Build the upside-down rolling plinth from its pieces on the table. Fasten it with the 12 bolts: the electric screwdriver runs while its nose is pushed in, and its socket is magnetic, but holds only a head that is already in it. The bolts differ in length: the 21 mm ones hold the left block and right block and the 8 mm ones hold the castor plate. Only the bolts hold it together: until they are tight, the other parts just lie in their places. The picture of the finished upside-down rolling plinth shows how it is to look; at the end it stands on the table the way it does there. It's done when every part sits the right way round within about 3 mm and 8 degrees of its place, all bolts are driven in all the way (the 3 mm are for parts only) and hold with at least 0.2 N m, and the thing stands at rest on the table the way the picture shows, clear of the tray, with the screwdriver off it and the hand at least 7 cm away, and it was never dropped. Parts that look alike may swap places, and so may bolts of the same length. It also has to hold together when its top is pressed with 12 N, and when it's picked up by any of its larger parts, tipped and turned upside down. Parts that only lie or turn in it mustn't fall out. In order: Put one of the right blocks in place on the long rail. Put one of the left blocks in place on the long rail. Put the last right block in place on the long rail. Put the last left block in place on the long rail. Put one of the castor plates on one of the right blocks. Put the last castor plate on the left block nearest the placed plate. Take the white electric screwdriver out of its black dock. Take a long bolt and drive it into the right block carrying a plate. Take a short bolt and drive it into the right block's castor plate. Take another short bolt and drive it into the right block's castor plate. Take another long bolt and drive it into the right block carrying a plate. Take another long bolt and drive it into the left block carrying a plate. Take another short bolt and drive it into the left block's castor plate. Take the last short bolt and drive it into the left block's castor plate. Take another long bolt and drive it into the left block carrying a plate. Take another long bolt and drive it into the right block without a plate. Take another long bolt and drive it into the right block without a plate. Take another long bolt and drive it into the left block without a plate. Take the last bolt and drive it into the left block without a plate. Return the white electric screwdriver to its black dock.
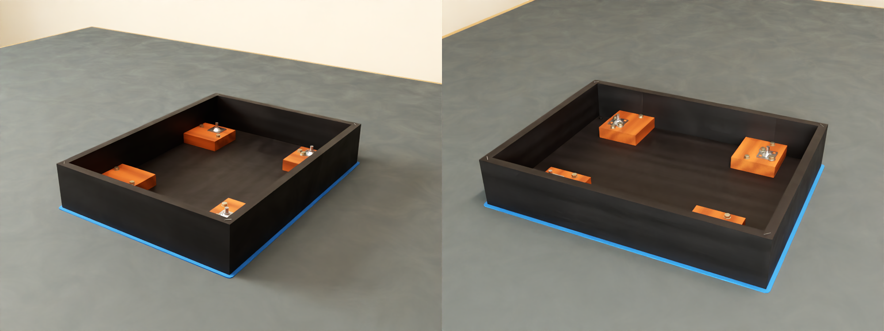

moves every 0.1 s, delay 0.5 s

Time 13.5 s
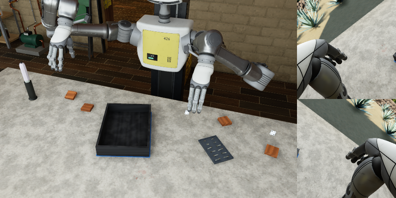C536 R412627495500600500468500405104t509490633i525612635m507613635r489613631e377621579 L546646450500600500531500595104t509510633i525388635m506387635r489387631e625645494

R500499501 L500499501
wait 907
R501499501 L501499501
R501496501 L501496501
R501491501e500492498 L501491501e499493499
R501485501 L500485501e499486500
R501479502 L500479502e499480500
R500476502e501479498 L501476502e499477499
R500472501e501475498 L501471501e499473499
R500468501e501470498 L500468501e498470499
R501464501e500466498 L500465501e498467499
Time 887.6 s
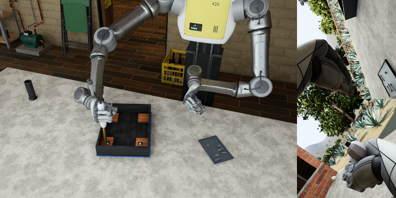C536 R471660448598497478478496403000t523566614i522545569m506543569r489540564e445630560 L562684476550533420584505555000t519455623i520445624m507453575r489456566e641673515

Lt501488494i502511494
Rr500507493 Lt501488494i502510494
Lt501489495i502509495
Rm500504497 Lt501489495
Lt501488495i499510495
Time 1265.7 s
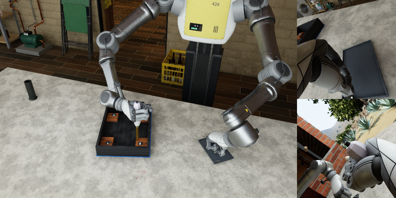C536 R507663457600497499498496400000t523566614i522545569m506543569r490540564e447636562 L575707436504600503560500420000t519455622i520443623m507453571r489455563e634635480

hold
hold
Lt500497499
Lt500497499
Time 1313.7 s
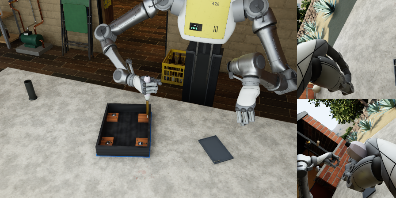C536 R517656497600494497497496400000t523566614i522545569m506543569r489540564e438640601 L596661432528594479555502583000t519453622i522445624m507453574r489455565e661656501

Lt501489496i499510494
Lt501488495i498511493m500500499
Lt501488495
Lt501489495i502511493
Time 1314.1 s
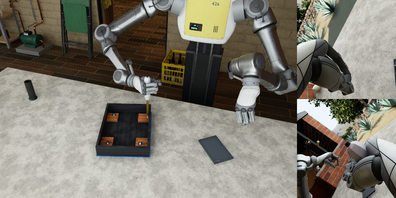C536 R517657496600494497497496400000t523566614i522545569m506544569r490540564e439640601 L596661432528594479555502583000t519453622i522445624m507453574r489455565e661656501

Rm499503497 Lt501489495
Lt501489495
Lt501488495
Lt501488495i495509494r500500499
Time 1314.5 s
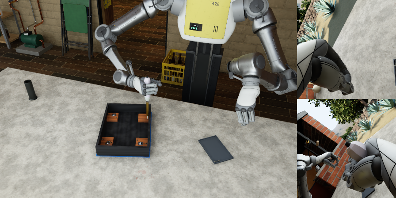C536 R517657496600494497497496400000t523566614i522545569m506544569r490540564e439640601 L596661432528594479555502583000t519453622i520445624m507453573r489455565e661656501

Ri501506493m500503497r499507493 Lt501490495i495508495
Lt501490495i496510494
Lt501490495
Rm501503497 Lt501488494i498513492
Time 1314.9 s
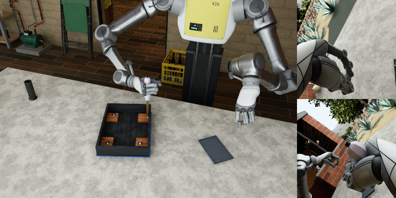C536 R517657496600494497497496400000t523566614i522545569m505544569r490540564e439640601 L596661432528594479555502583000t519452622i527447623m507453573r489455565e661656501

Lt501484493i503515491
Lt502484492i503516490m500499499
Lt501487494i501513492
Lt501488495i501512493
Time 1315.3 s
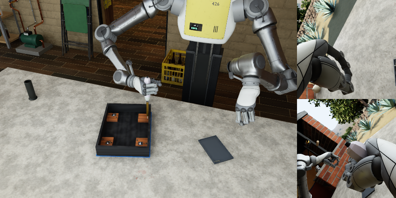C536 R517657496600494497497496400000t523566614i522545569m505544569r489540564e439640601 L596661432528594479555502583000t519453622i521445624m507453573r489455565e661656501

Lt502486494i502513492
Lt501487494i500512492
Lt501490496i500510494m500500501
Lt501487494i502512492
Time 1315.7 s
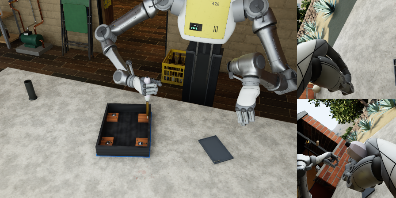C536 R517657496600494497497496400000t523566614i522545569m506544569r489540564e439640601 L596661432528594479555502583000t519453622i521445624m507452572r489455565e661656501

Lt501488495
Ri501506494 Lt501490495i497509494
Lt502485493i502515491
Lt502483491i503517489m500500499
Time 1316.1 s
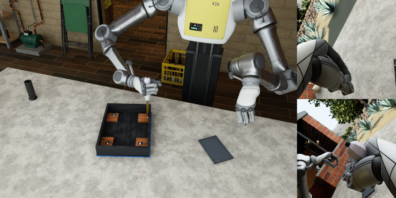C536 R517657496600494497497496400000t523566614i522545569m506544569r489540564e439640601 L596661432528594479555502583000t519453622i523445624m507452572r489455565e661656501

Rm499503497 Lt502482491r500500499
Lt502483491
Lt502482491i504518488m500500499r500499499
Lt502481491
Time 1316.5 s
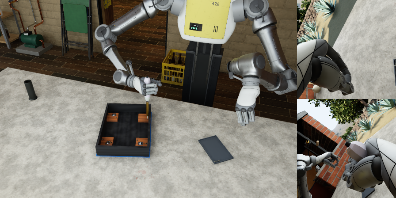C536 R517657496600494497497496400000t523566614i522545569m506544569r489540564e439640601 L596661432528594479555502583000t519453622i521445624m507452573r489455565e661656501

Lt502481491m500500499
Lt502482491
Rm501503496r500507494 Lt502482491i504517489
Lt502482491
Lt502481491i504518488
Rm500503497 Lt502481491
Lt502482491i504517489
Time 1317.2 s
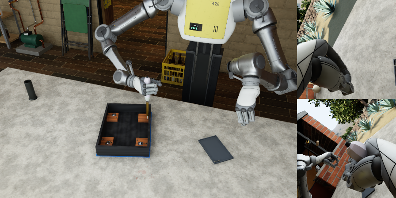C536 R517657496600494497497496400000t523566614i522545569m506544569r489540564e439640601 L596661432528594479555502583000t519454622i520445624m507452571r489454563e661656501

Lt502482491
Lt502482491
Lt502481491i504518488
Rr499507493 Lt502481491
Lt502481491
Lt502482491i504517489
Lt502482491
Lt502482491
Lt502481491
Lt502481491
Lt502482491
Lt502482491
Lt502482491
Lt502481491
Lt502481491
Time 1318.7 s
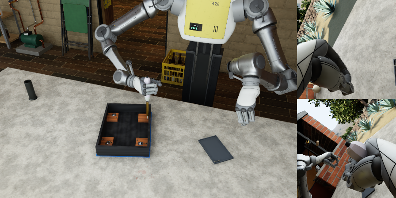C536 R517657496600494497497496400000t523566614i522545569m506544569r489540564e439640601 L596661432528594479555502583000t519453622i520445624m507452571r489454563e661656501

Lt502482491
Lt502482491
Lt502482491
Lt502481491
Lt502481491
Lt502482491
Lt502482491
Rm499503497 Lt502482491
Lt502481491
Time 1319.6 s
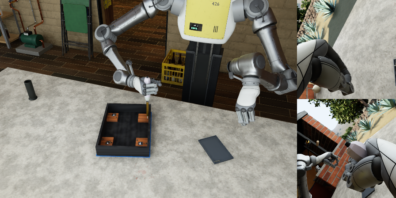C536 R517657496600494497497496400000t523566614i522545569m506544569r489540564e439640601 L596661432528594479555502583000t519453622i520445624m507452571r489454563e661656501

Lt502481491
Ri500507494m500503497 Lt502482491
Lt502482491
L500502500500498501500t502485493i503515491m499500499r500500499
L496509500501494503500t502482491i504517489
L491519499503490505500t502483492i504516490
Rm501503497 L487531497505485508500t501490496i502509494m500500502r500501503
L484540496505481511500t500499499i500501498m500499505r500502507
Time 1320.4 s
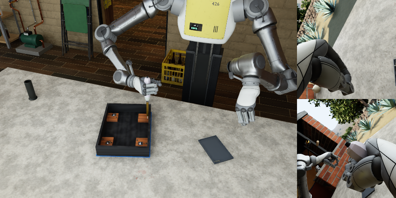C536 R517657496600494497497496400000t523566614i522545569m505544569r489540564e439640601 L596661432528594479555502583000t519453622i520445624m507452571r489454563e661656501

L483545497505478513500t499506500i499494500m500501505r500502508
L484546498504477513500t500503500i499498500m500500506e474521519
Ri501506494 L484545498502477514500t499505501i499496501m500500503
L485545498501479513500m500500502r500500501
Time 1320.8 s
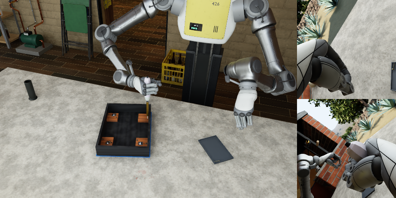C536 R517657496600494497497496400000t523566614i522545569m506544569r489540564e439640601 L592669431523596487542502591000t519454622i520445624m507452571r489455563e655661503

L488542499500484510500i499497500m500500502
L492537499499490506500
L497529500499496503500t500501500m500500502
L500519501
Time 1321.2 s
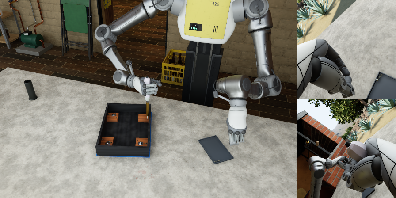C536 R517657496600494497497496400000t523566614i522545569m506544569r489540564e439640601 L583689430506600499510500599000t518458622i519441624m507452577r489457571e644670511

Ri501506493m500503497 L502508501
hold
hold
hold
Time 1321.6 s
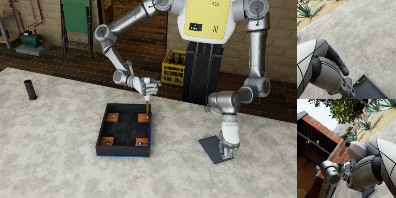C536 R517657496600494497497496400000t523566614i522545569m506544569r489540564e439640601 L579705430496600500494500600000t518460623i519438624m507452579r489457571e638675518

hold
hold
Rm499503497
hold
hold
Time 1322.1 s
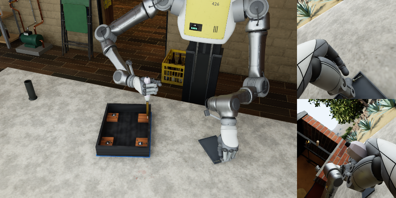C536 R517657496600494497497496400000t523566614i522545569m506544569r489540564e439640601 L579707430496600500495500600000t518461623i519438624m507453580r489457571e638675519

hold
hold
hold
Rm501503496
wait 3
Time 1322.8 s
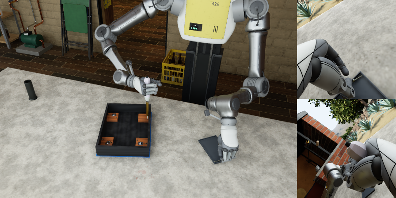C536 R517657496600494497497496400000t523566614i522545569m505544569r489540564e439640601 L579707430496600500495500600000t518461623i519438624m507453580r489457571e638675519

Rm500503497
Rr499507494
hold
Ri501506494
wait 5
R502500501
R502503501r500507493
R501505501
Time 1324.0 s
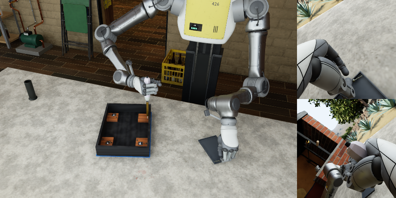C536 R517657496600494497497496400000t523566614i522545569m506544569r489540564e439640601 L579707430496600500495500600000t518461623i519438624m507453580r489457571e638675519

R501505501
R502503501
R502501501
R501501501
R502501501
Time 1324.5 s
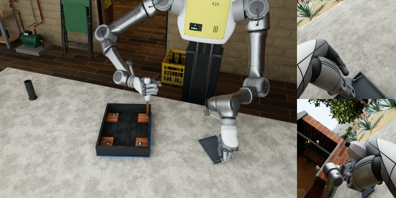C536 R517658496600494497497496400000t523566614i522545569m506544569r489540564e439641601 L579707430496600500495500600000t518461623i519438624m507453580r489457571e638675519

R503502500
R503503500501500500500
Rm499503497
hold
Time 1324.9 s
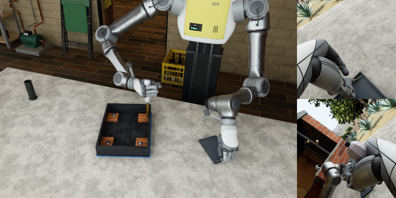C536 R517660497600494497497495400000t523566614i522545569m506543569r490540564e439642600 L579707430496600500495500600000t518461623i519438624m507453580r489457571e638675519

hold
Ri500507494
Rm500503497r499507494
R501502501e498496495
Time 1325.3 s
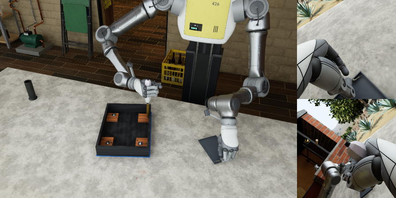C536 R518661496600495497497496400000t523566614i522545569m506543569r490540564e440642600 L579707430496600500495500600000t518461623i519438624m507453580r489457571e638675519

L498502501
R501503501 L493506501500499501500
L492509502
R500503501 L493510502e497500500
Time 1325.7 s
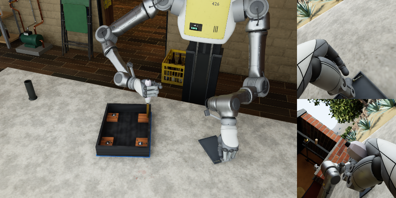C536 R518661497600495497497496400000t523566614i522545569m505544569r490540564e439642600 L579707430496600500495500600000t518461623i519438624m507453580r489457571e638675519

Rm501503497 L496508503
L499505504
R501502500 L500502505
R501503500 L500501506
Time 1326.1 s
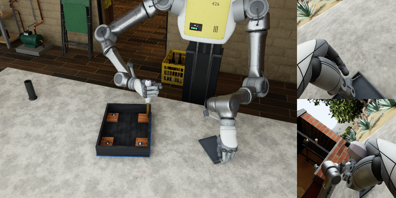C536 R518661497600496497497496400000t523566614i522545569m505544569r489540564e439640599 L577709430495600500494500600000t518461623i519438624m507453580r489457571e636676519

Rr499506493 L500501505
hold
R500503501i501506493
hold
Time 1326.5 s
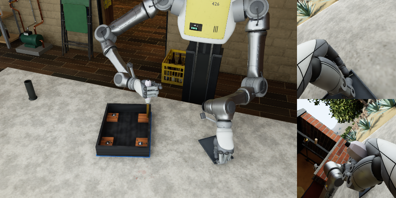C536 R518661497600496497497496400000t523566614i522545569m506544569r489540564e439640599 L575712431495600499494500600000t518461623i519438624m507453580r489457571e636676520

Rm499503497
L501500500
R501503501 L501501500
L501502500
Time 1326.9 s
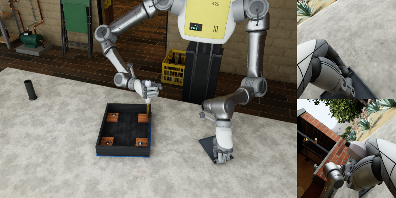C536 R518662496600496497497496400000t523566614i522545569m506544569r489540564e439640599 L575713433495600499494500600000t518461623i519438624m507453580r489457571e636677521

L501503500
R500503500 Lt500498500i500501501
R500504500 Lt500496499i500502500m500500499r500500499
Lt501493498i501504498m500500496r500500497
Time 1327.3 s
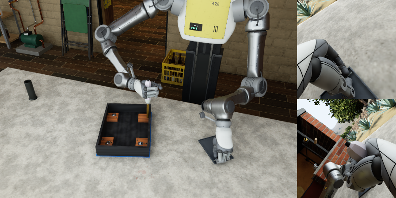C536 R518662497600496497497496400000t523566614i522545569m506544569r489540564e439640599 L575713433495600499494500600000t518461623i519438624m507453580r489457571e636677521

L501502501i501505498
L501502501t500498499i500502499m500500497r500500497
Rm500502496 Li500500501m500500497r500500497
Lm500500497
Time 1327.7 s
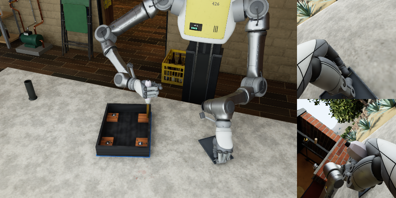C536 R518662497600496497497495400000t523566614i522545569m506544569r489540564e439640599 L575713432495600499494501600000t518460623i519440623m507453580r489457571e636677521

L501502501t500500501i500499501m500500498r500499498
Lt500499500m500500501r500499500
Lt500497500i500502500m499500500r500499500
Rm501503497 Lm500500499r500499499
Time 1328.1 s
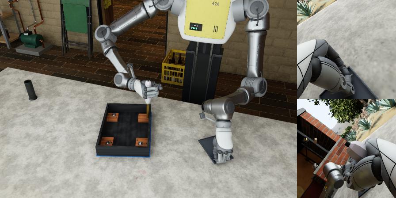C536 R518662497600496497497496400000t523566614i522545569m506544569r489540564e439640599 L575713432495600499494500600000t519456621i520442622m507453576r489457568e636677521

Lm500500498r500499498
Lt500498499m500500498
R501504500m500503497
Ri501507494 Lr500500499
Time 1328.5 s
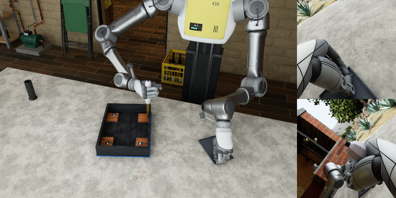C536 R518662497600496497497496400000t523566614i522544569m506543569r489540564e439641599 L575713433495600499494500600000t519456621i520442622m507453574r489456566e636677521

Le471510520
R500503501 L501499500m500500499
L500493501e496499500
Rm499503497 L501486500t500497499i500502499r500500499e514493485
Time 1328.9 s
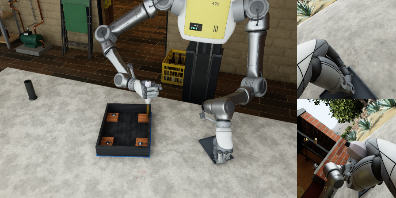C536 R518662497600496497497496400000t523566614i522544569m506543569r489540564e439641599 L575713433495600499494500600000t519455621i520442622m507452572r489455564e636677521

L502483499t500497499m500500499e515491483
Rr500507494 L501486499t500497499e511492486
L499492500t500497499
Lt500497499
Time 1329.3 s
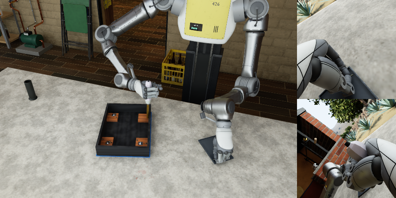C536 R518663497600496497497496400000t523566614i522545569m506543569r489540564e439641599 L575713433495600500494500600000t519455621i520443622m507452571r489455563e631679525

Lt500497499
R501503501 Lt500497499
Ri500506494m500503497 Lt500497499
hold
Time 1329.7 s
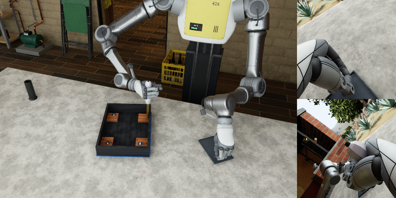C536 R518663496600496497497496400000t523566614i522545569m506543569r489540564e439641599 L575708432495600499494501600000t519455621i520443622m507452570r489455562e635676520

Rr499507493
R500503500
hold
R501503501
